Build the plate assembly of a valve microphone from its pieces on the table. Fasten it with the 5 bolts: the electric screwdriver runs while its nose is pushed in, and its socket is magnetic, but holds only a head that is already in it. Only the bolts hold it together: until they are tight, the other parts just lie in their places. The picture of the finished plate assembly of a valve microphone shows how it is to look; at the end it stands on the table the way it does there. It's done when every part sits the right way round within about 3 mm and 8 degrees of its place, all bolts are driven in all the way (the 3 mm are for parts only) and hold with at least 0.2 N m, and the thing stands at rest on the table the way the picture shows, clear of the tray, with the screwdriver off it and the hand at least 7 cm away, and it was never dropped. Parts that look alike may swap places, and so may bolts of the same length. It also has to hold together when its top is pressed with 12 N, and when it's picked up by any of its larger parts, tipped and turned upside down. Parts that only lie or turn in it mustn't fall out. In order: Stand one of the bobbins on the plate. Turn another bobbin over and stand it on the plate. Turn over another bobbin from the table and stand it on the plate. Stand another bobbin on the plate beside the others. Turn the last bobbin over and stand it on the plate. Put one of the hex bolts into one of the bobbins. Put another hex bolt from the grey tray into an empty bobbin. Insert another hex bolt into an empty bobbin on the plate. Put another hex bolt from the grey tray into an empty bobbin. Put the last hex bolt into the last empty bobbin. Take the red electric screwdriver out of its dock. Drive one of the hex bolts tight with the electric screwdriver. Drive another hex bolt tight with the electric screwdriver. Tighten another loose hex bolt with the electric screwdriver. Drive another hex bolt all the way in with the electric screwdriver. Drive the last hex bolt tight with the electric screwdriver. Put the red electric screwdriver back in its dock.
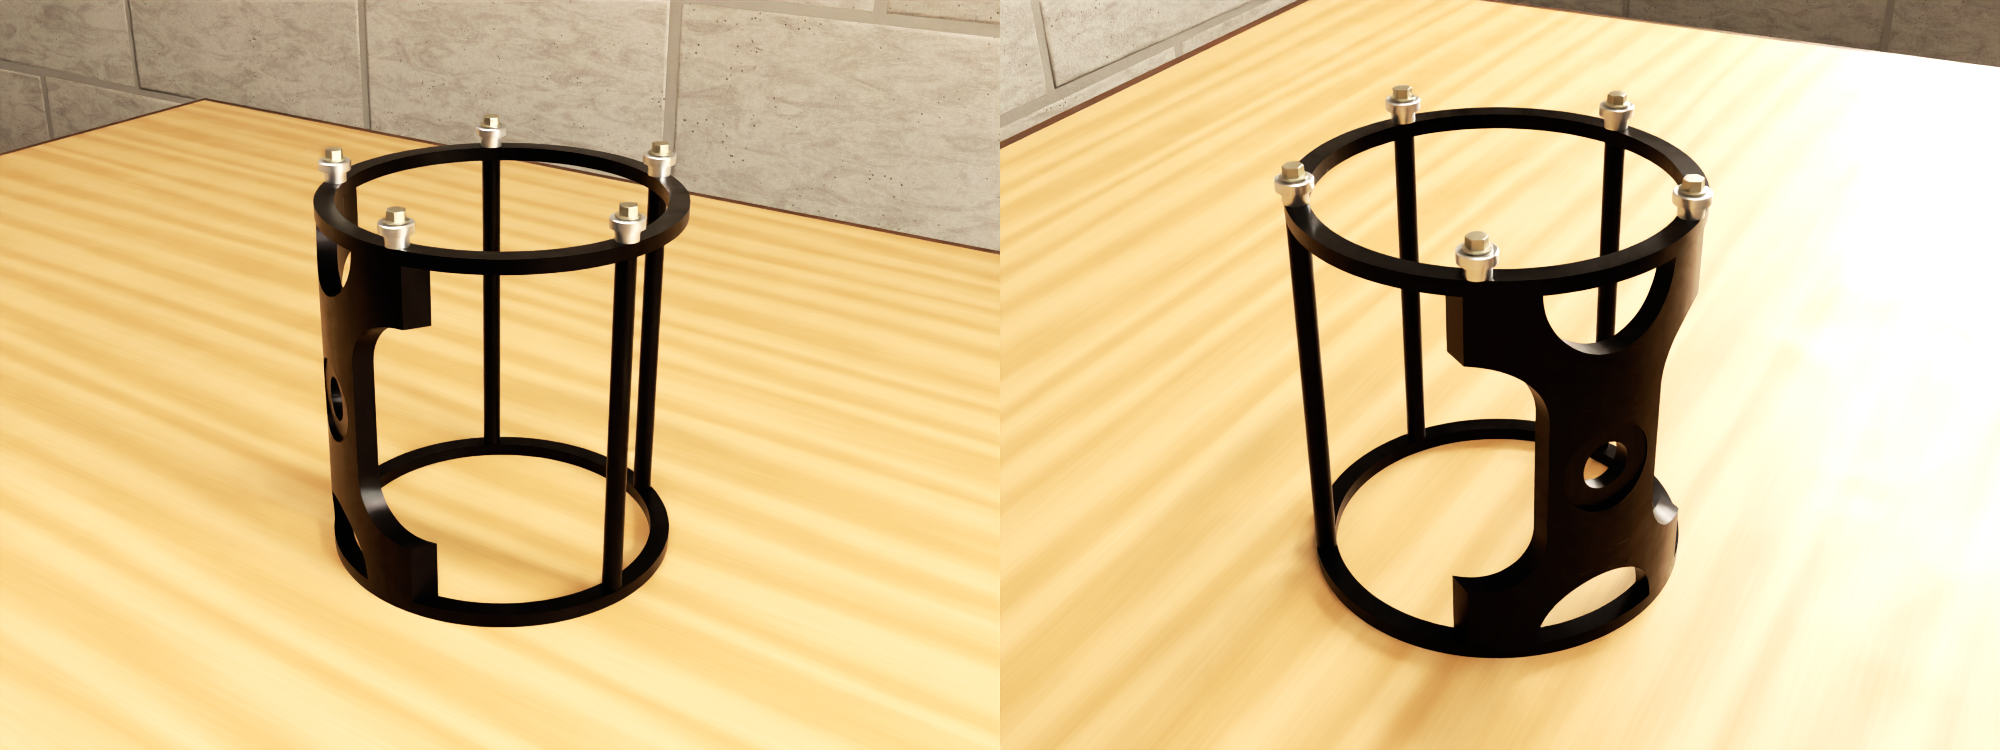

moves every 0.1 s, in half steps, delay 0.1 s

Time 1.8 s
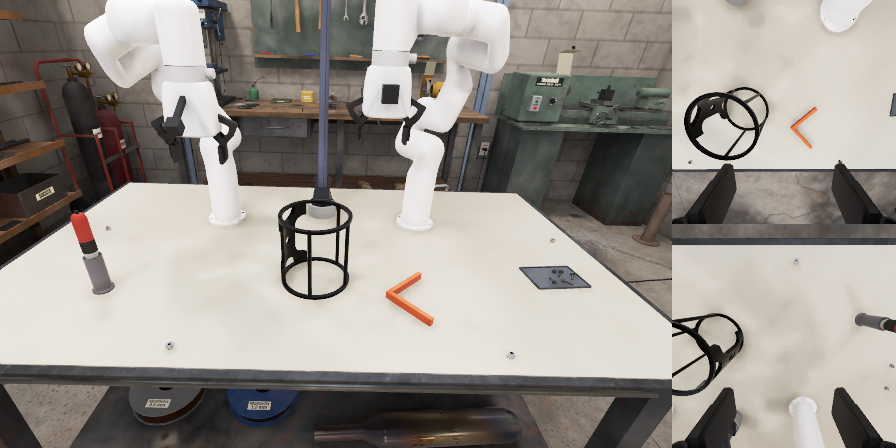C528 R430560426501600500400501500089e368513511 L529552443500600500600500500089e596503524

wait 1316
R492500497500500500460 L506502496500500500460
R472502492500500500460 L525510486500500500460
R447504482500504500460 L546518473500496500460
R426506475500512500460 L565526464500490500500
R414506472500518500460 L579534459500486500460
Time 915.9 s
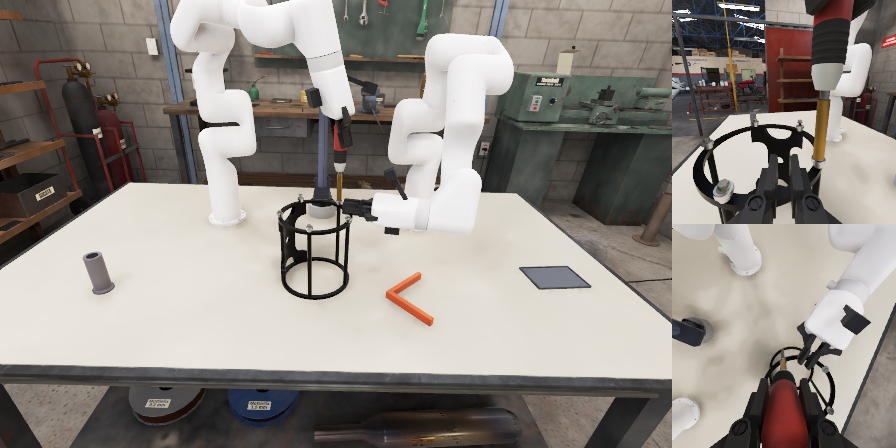C528 R506552452524597508538498407031e414500521 L511590440402500518518500598012e576505491

hold
hold
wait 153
R500512500
R500504500
R500496500
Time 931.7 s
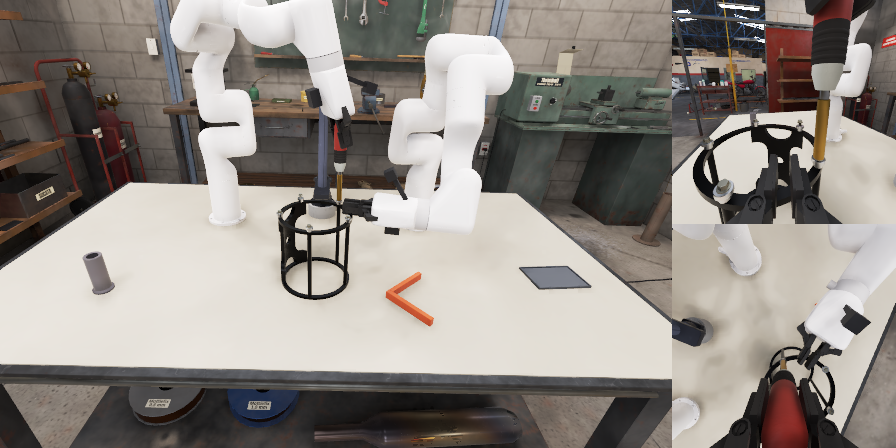C528 R506552452524597508538499407031e414500521 L511590440402500518518500598012e576505491

R500490500
R500482500
R500468500
R498456500
R492456499
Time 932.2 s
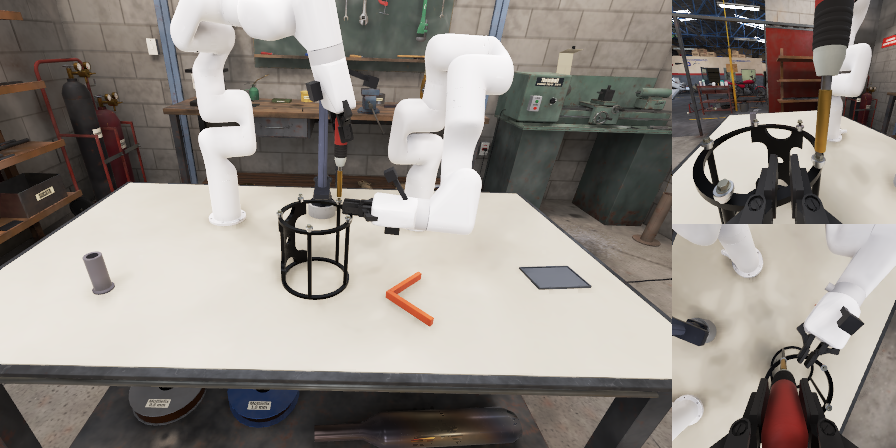C528 R506548452524597509538499408031e415500520 L511590440402500518518500598012e576505491

R466458504
R435468508
R421484507
R423502507500500502500
R431510507
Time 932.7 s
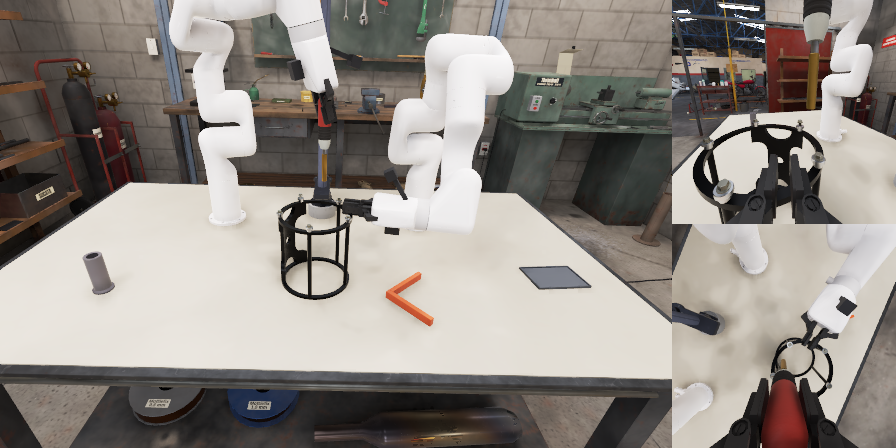C528 R494539453524597509538499408031e411500527 L511590440402499518518500598012e576505491

R445510506
R466514504
R480516501
R492510499
hold
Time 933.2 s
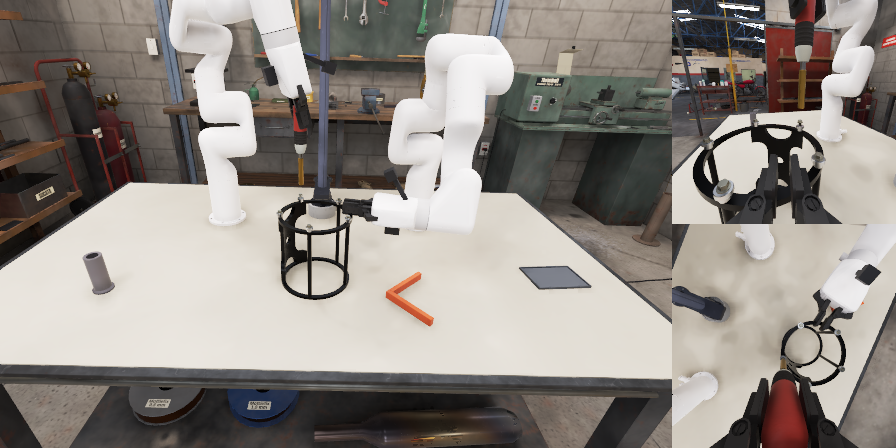C528 R482543455523597509538499407031e408502535 L511590440402499518518500598012e576505491

hold
hold
hold
R500498500
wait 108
R500500500
R500504498
R500508498
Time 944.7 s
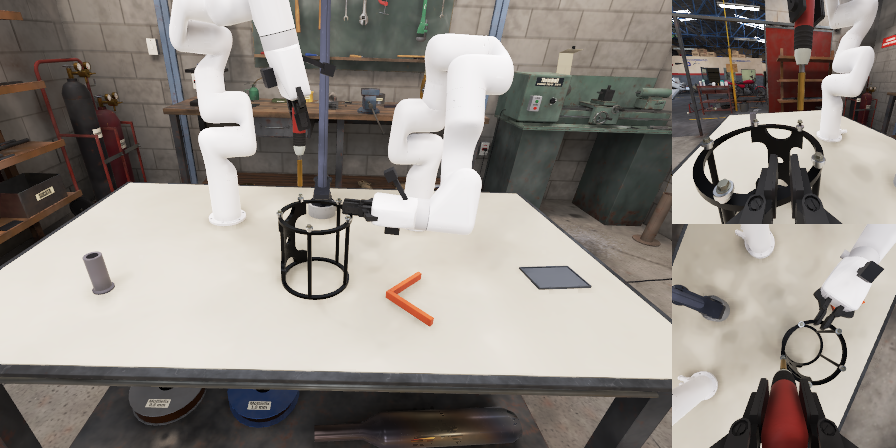C528 R481544454523597509538499407031e408502535 L511590440402500518518500598012e576505491

R500510500
R500510502
R500508502
R500508500
R500506500
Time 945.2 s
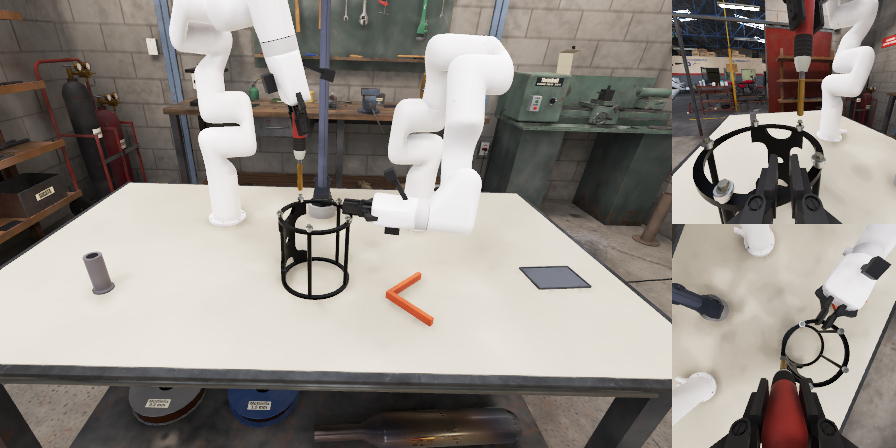C528 R482546454523597509538499407031e408502536 L511590440402500518518500598012e576505491

R500506500
R500506498
R500506498
R500504500
R500504500
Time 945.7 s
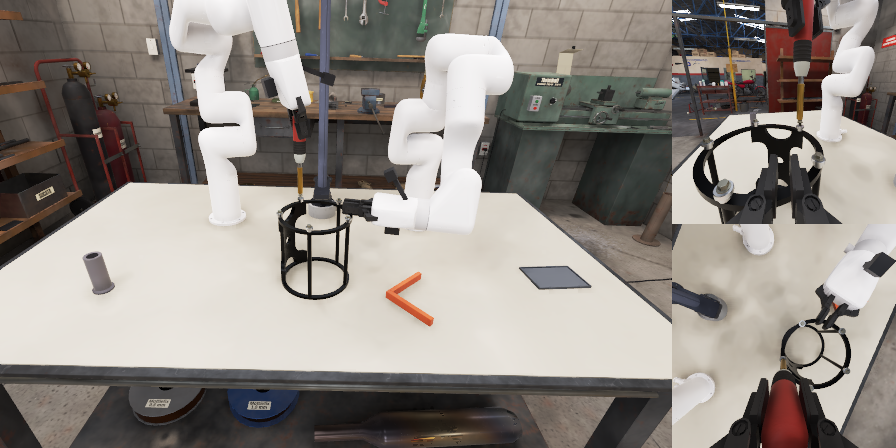C528 R482548454523597509538499407031e408502536 L511590440402500518518500598012e576505491

hold
R500498500
hold
hold
hold
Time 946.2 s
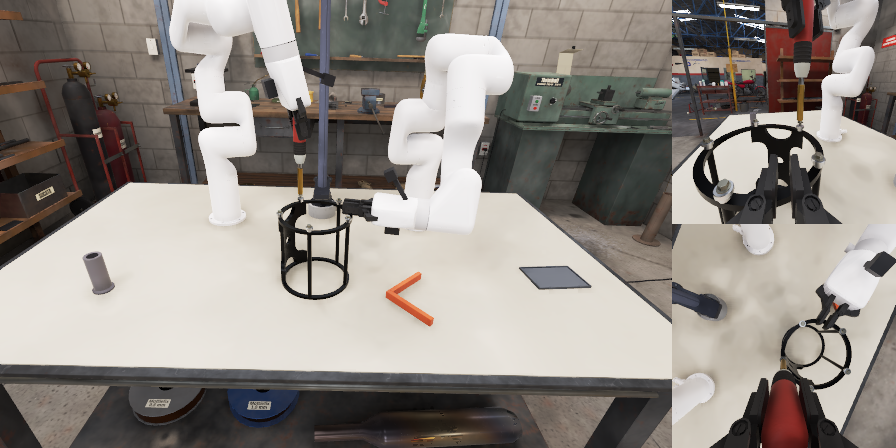C528 R482549454523597509538499407031e407502536 L511590440402500518518500598012e576505491

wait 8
R500502500
R500506502
R500510502
R500512502
hold
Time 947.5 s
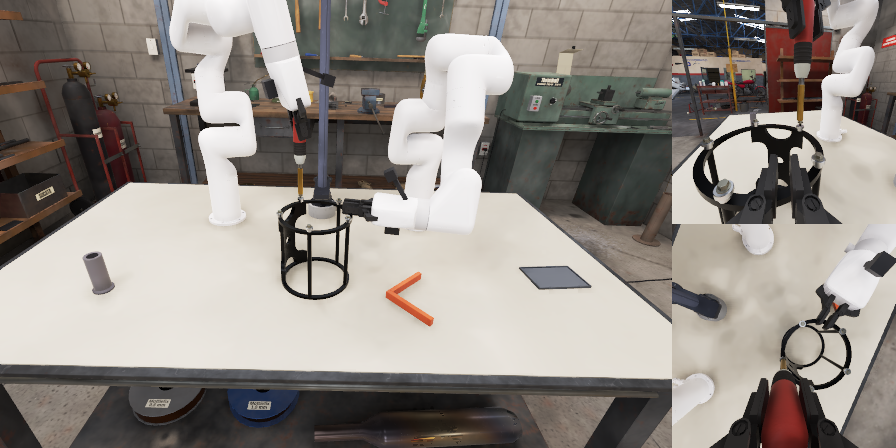C528 R482549454523597508538499407031e407502536 L511590440402500518518500598012e576505491

R500510504
R500512504
hold
hold
hold
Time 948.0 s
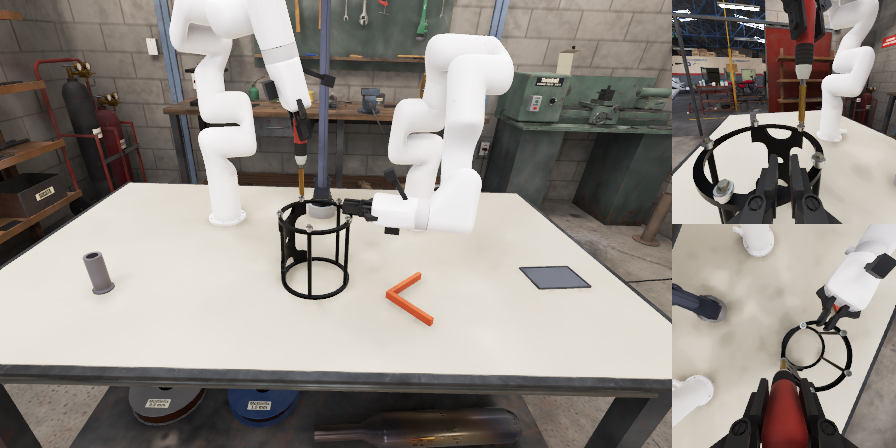C528 R482549455524597509538499407031e407502537 L511590440402500518518500598012e576505491

hold
R496512500
hold
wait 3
R498512500
hold
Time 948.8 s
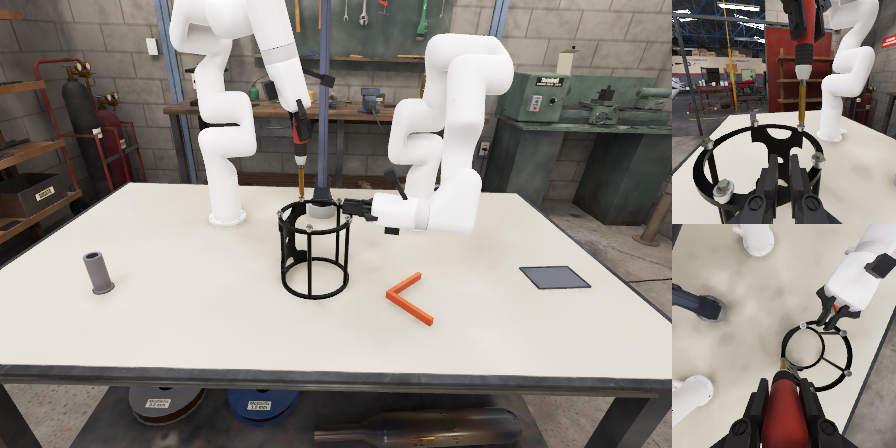C528 R482550455524597509538499407031e407502537 L511590440402500518518500598012e576505491

hold
hold
hold
Re511502509
hold
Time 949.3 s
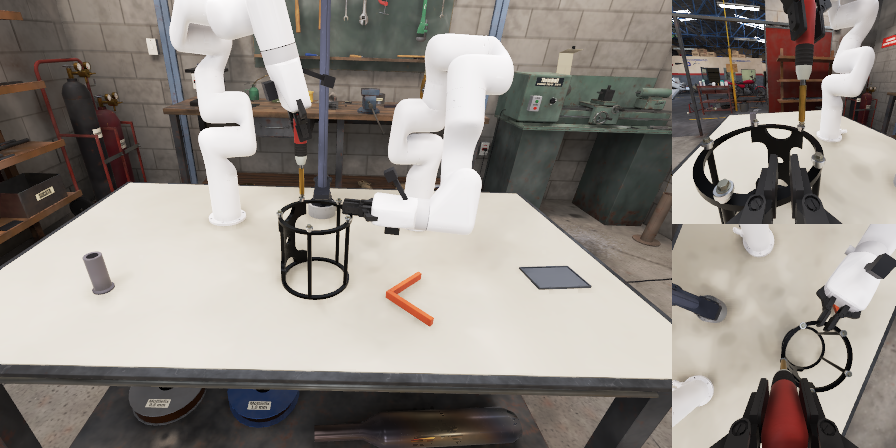C528 R482550455524597509538499407031e407502537 L511590440402500518518500598012e576505491

hold
hold
hold
hold
hold
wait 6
